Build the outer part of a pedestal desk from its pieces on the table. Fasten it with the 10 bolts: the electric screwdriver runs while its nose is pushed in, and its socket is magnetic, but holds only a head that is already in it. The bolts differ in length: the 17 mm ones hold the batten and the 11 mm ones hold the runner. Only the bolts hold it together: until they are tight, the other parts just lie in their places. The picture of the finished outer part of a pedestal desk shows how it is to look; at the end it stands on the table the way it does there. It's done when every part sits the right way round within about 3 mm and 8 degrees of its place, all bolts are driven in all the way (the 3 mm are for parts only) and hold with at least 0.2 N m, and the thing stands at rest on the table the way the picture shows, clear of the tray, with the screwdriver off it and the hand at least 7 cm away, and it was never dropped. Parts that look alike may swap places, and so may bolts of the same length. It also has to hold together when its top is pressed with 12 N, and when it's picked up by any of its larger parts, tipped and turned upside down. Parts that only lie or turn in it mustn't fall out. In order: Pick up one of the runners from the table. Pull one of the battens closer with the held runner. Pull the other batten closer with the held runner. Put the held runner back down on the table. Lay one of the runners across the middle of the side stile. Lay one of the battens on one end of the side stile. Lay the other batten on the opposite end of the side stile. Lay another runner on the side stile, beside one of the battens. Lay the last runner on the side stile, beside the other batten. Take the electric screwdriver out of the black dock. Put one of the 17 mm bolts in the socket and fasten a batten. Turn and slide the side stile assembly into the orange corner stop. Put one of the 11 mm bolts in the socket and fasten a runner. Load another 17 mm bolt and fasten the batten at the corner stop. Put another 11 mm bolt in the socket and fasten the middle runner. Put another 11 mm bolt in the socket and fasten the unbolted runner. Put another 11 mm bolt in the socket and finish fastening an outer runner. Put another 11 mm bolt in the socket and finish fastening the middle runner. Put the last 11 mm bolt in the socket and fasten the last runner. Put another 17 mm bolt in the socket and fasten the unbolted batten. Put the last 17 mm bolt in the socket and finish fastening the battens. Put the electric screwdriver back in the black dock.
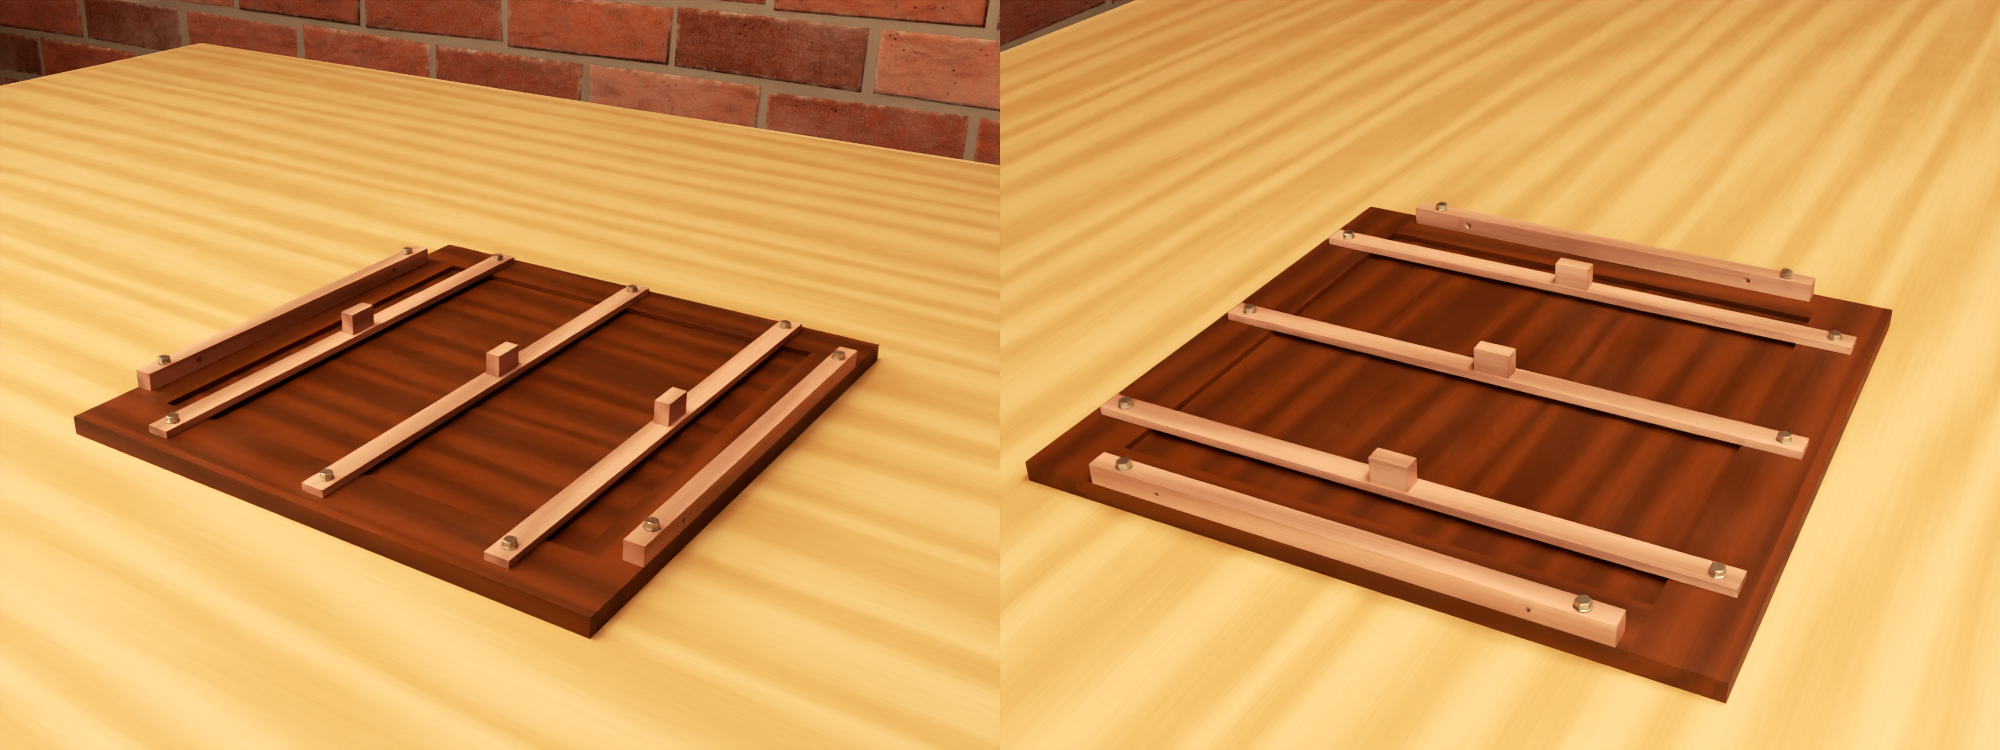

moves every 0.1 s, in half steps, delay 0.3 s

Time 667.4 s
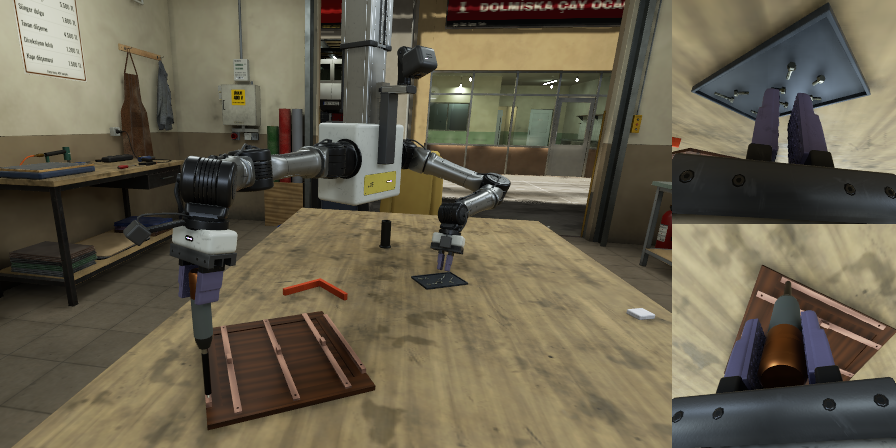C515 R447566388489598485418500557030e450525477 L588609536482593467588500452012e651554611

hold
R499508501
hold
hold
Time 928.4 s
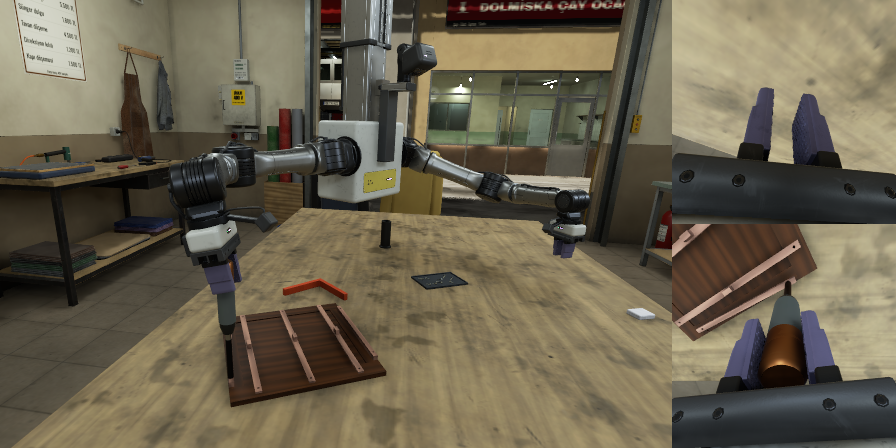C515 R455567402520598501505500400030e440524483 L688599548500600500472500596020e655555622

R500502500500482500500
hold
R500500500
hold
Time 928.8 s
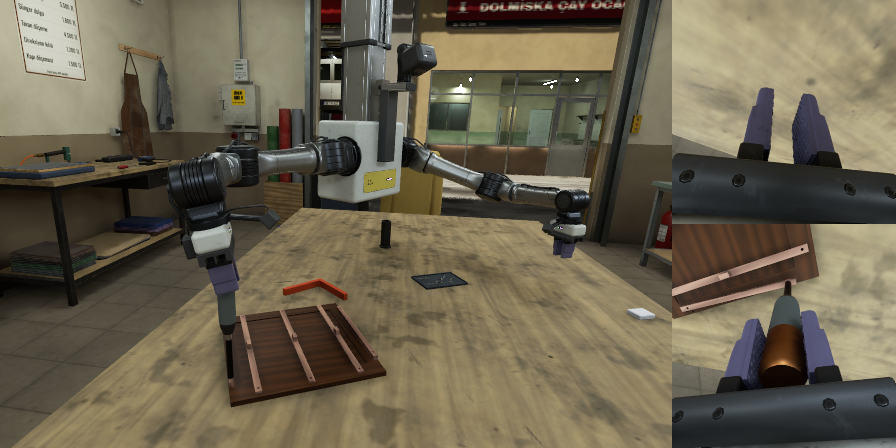C515 R455567403520598505525500403030e442523482 L688599547500600500472500596020e655555622

hold
hold
hold
hold
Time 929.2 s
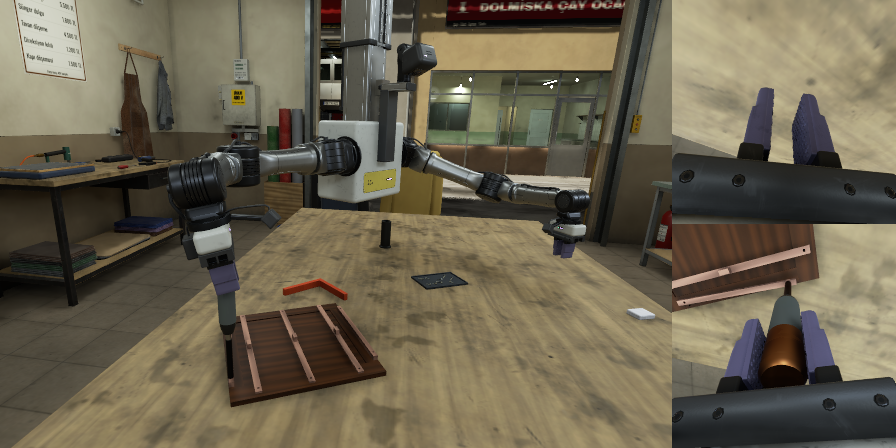C515 R455567403519598506527500404030e442523482 L688599548500600500472500596020e655555622

hold
R500502500
hold
hold
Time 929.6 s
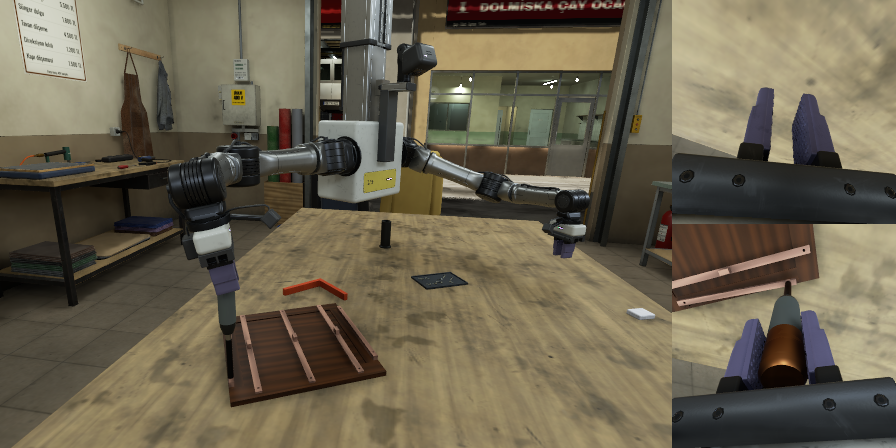C515 R455567403520598506527500404030e442523482 L688599548500600500472500596020e655555622

hold
hold
R500500500
hold
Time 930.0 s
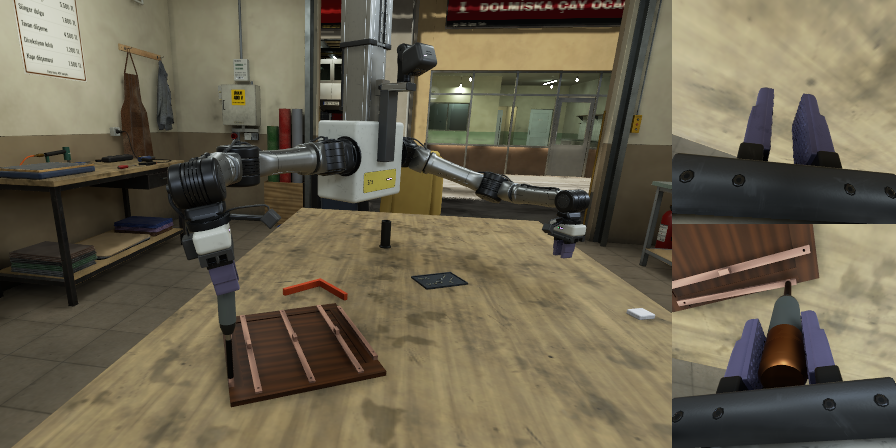C515 R455567403520598506527500404030e442523482 L688599547500600500472500596020e655555622

R500502500
hold
R500500500
hold
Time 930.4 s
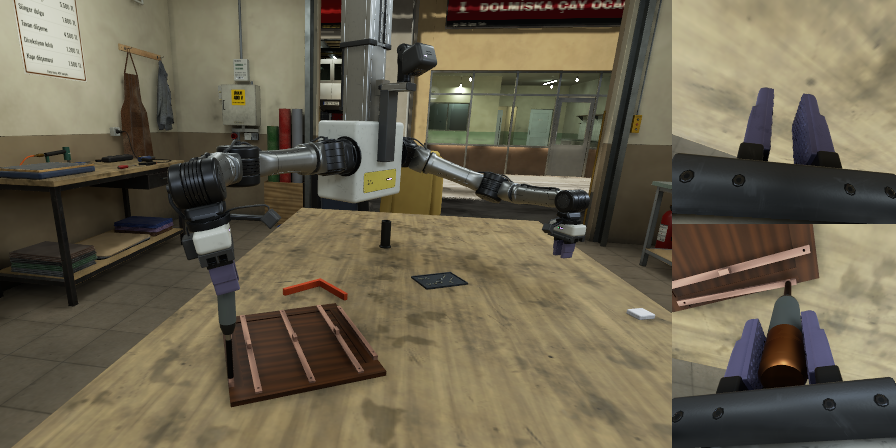C515 R455567403520598506527500404030e442523482 L688599548500600500472500596020e655555622

R500502500
hold
hold
hold
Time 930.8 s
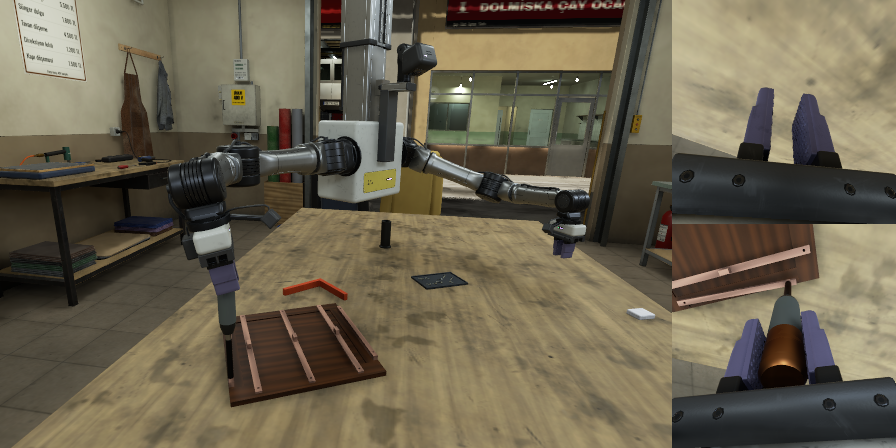C515 R455567403519598506527500404030e442523482 L688599548500600500472500596020e655555622

hold
R500500500
hold
hold
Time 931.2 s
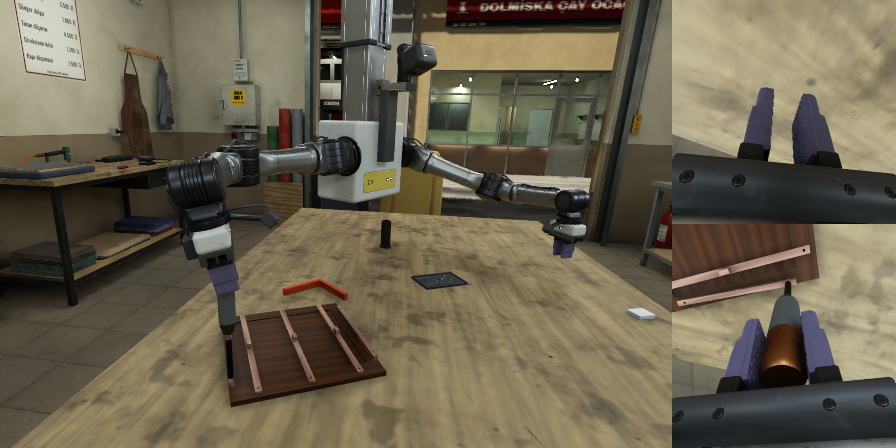C515 R455567403520598506527500404030e442523482 L688599547500600500472500596020e655555622

R500502500
hold
R500500500
hold
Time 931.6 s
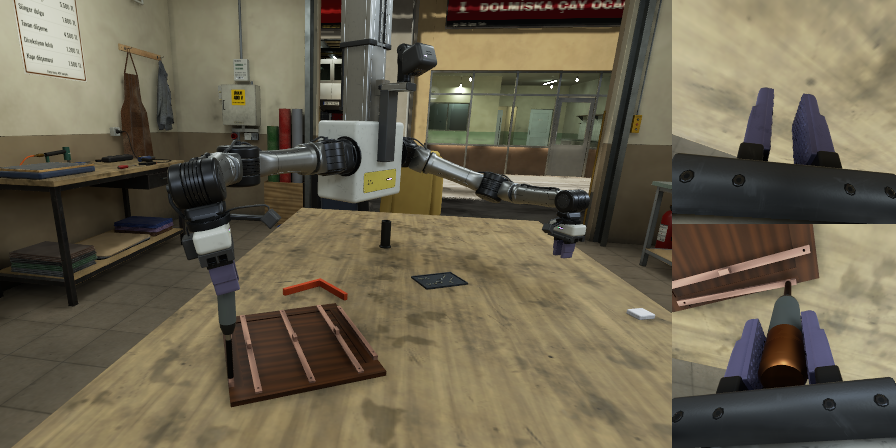C515 R455567403520598506527500404030e442523482 L688599548500600500472500596020e655555622

R500502500
hold
hold
hold
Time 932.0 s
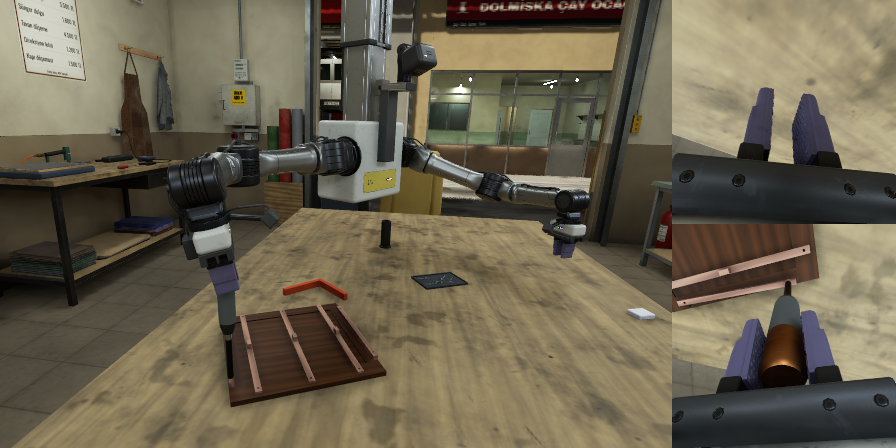C515 R455567403520598506527500404030e442523482 L688599548500600500472500596020e655555622

hold
R500500500
hold
hold
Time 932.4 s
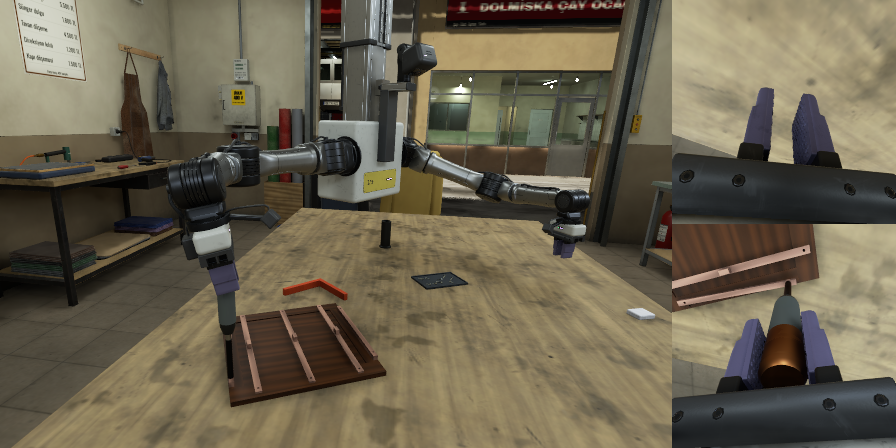C515 R455567403520598506527500404030e442523482 L688599547500600500472500596020e655555622

R500502500
hold
hold
R500500500
